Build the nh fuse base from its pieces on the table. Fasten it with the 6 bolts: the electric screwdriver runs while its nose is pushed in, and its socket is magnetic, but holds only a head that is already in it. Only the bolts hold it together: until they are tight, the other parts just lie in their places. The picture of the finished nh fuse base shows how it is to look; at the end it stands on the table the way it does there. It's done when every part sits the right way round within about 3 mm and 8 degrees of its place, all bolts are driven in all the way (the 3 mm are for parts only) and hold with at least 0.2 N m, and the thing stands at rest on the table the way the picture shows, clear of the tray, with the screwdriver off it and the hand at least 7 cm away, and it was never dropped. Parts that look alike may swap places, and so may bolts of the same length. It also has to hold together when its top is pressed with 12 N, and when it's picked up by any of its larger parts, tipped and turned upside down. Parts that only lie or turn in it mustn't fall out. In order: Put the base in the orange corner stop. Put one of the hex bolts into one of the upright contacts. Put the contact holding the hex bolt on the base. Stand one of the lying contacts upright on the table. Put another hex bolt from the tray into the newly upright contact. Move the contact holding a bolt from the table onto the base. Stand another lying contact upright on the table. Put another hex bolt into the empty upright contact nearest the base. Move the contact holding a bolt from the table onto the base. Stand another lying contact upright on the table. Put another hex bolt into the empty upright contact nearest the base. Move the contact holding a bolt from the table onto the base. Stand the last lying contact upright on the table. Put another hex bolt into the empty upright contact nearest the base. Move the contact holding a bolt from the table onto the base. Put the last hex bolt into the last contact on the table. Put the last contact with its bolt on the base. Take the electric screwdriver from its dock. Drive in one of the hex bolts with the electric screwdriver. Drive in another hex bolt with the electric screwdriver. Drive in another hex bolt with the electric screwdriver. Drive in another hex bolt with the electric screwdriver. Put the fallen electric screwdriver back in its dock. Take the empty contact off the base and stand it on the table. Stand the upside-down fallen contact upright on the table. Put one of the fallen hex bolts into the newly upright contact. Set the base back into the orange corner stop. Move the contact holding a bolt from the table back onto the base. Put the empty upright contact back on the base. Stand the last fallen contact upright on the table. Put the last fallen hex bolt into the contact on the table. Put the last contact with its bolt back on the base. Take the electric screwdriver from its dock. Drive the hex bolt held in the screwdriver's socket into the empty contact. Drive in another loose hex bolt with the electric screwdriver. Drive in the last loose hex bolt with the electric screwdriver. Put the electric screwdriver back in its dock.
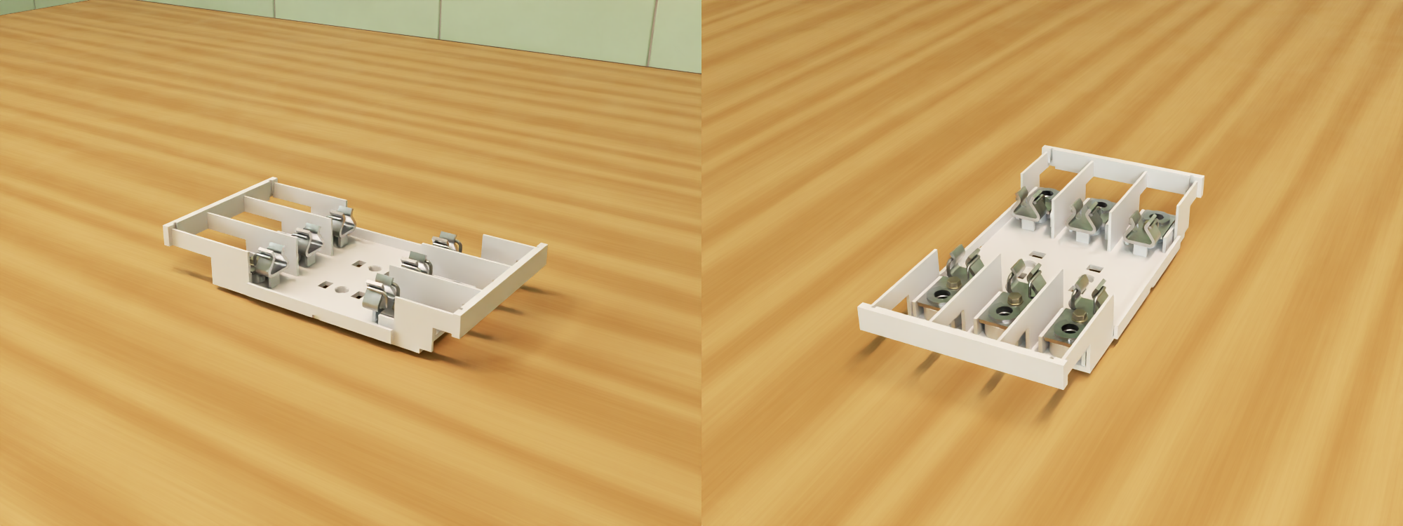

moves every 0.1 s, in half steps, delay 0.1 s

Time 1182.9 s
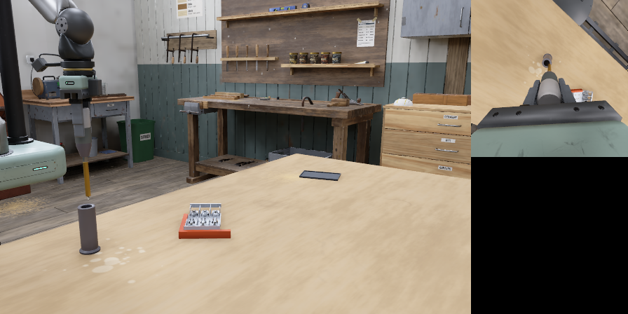C513 R415538483500600500497501600036e347428515

hold
R500498500
hold
hold
hold
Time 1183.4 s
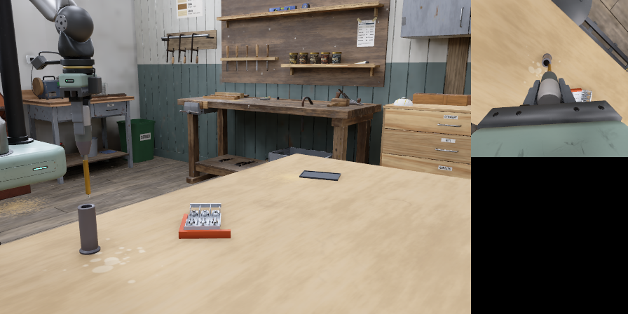C513 R415537483501600500497500600036e347428515

hold
hold
hold
hold
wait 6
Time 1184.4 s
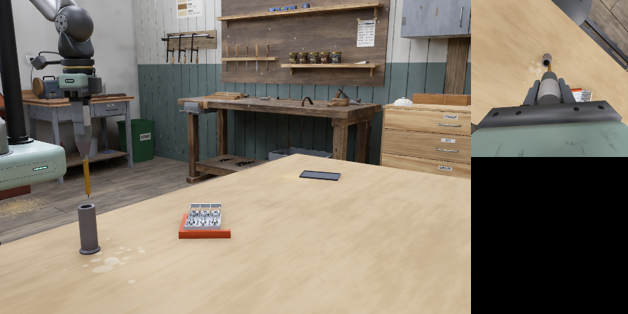C513 R415537483501600500497500600036e347428515

hold
hold
hold
hold
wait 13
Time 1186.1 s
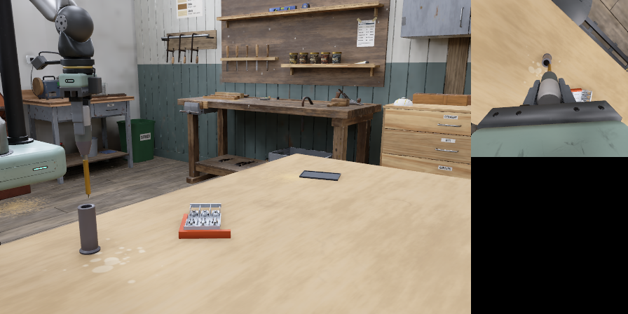C513 R415537483501600500497500600036e347428515

hold
hold
hold
hold
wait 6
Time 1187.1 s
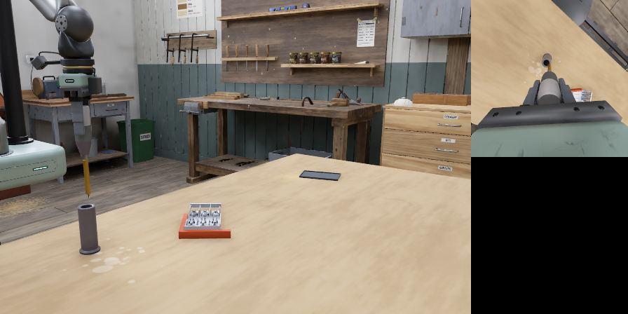C513 R415537483501600500497500600036e347428515

hold
hold
hold
hold
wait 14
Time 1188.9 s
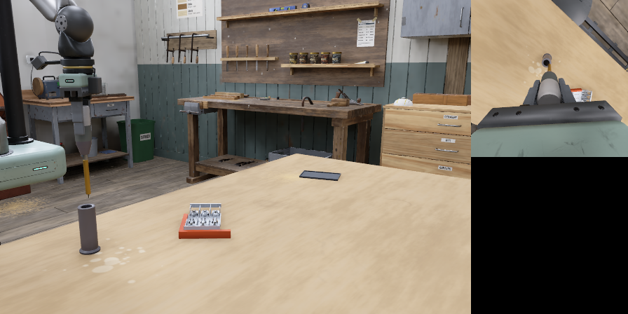C513 R415537483501600500497500600036e347428515

hold
R513498511
R531498525
R550498540
R564498549
R573500557
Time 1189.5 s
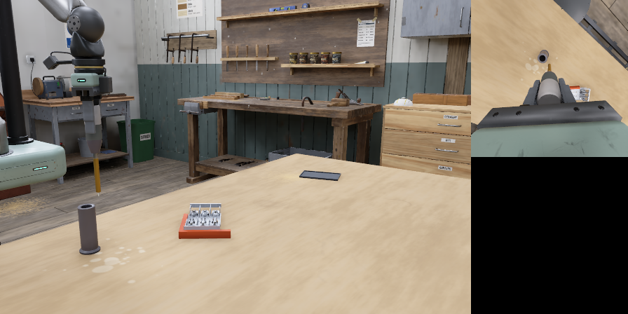C513 R422537488500600500497500600036e351429514

R575504559
R573506557
R573508559
R573514559
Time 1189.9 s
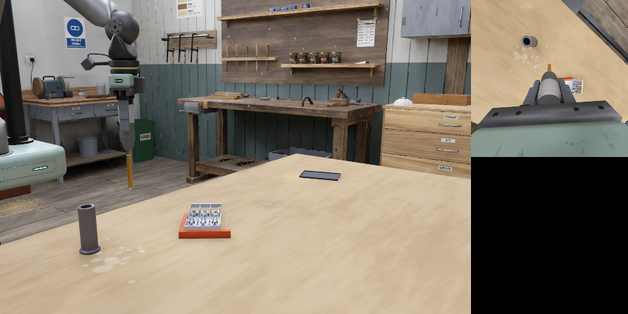C513 R438538501500600500497500600036e362433514

R569522557500500500500
R567528555
R569532555
R569536553
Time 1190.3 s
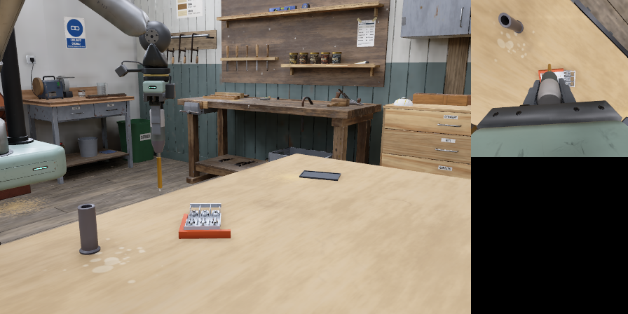C513 R454543514500600500497500600036e376439515

R570540551
R570538551
R566534549
R556528539500500500500
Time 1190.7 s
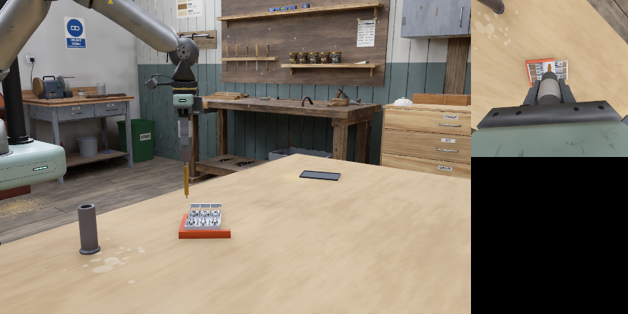C513 R470552525500600499497501600036e390450519

R541522528
R527514519
R517508513
R510504508
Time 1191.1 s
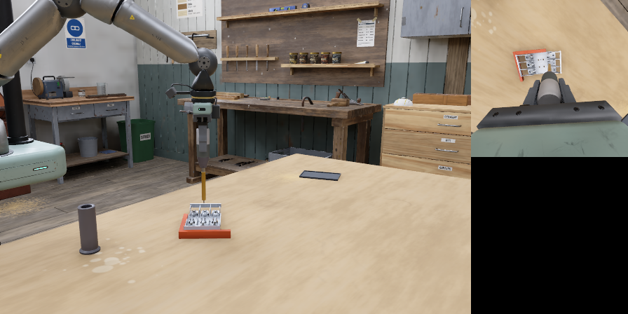C513 R480558533500600499497501600036e400460523

R504500504
R502498502
hold
hold
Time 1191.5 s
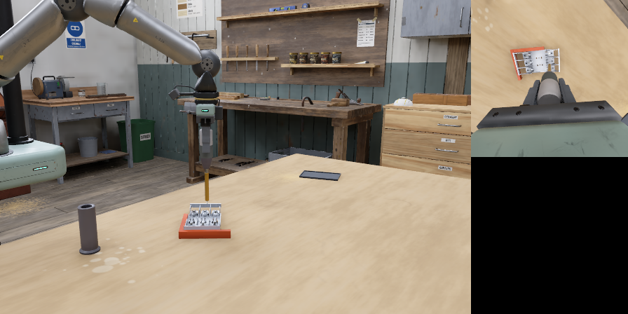C513 R481558534500600499497501600036e400461523

hold
hold
hold
hold
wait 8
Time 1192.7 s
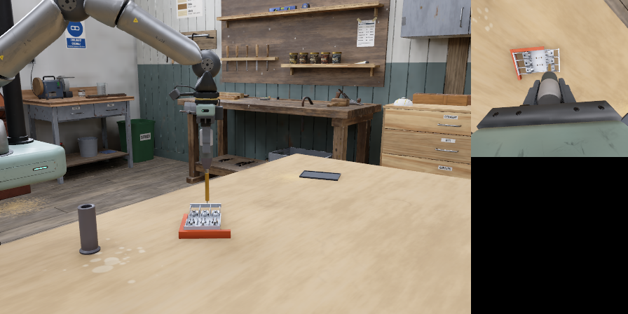C513 R481558534500600499497501600036e400461523

hold
hold
hold
hold
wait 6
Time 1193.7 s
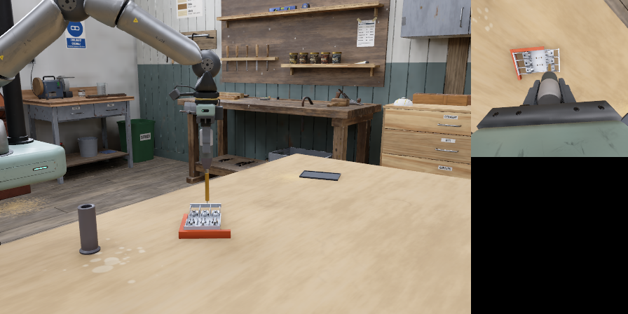C513 R481558534500600499497501600036e400461523

hold
hold
hold
hold
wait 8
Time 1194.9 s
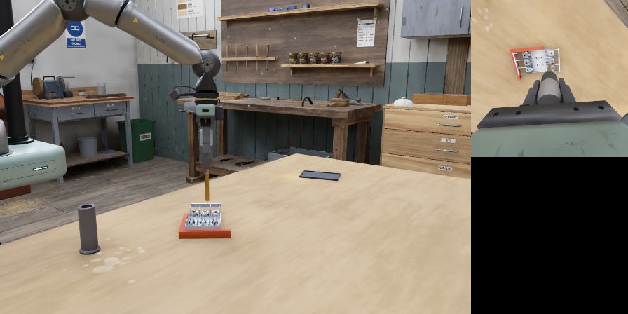C513 R481558534500600499497501600036e400461523

hold
hold
hold
hold
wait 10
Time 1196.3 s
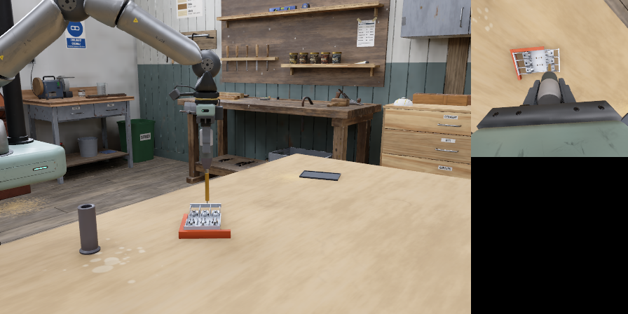C513 R481558534500600499497501600036e400461523

hold
hold
hold
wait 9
R498504500
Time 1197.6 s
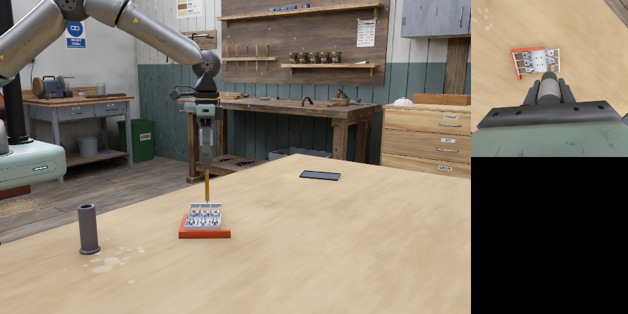C513 R481558534500600499497501600036e400461523

R494522500
R490536498e505508488
R492528498
R494510498
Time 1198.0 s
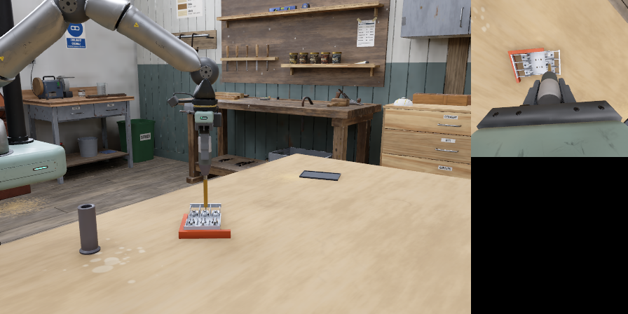C513 R480564534500600499497501600036e401462522

R498500502
hold
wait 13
R500498502
hold
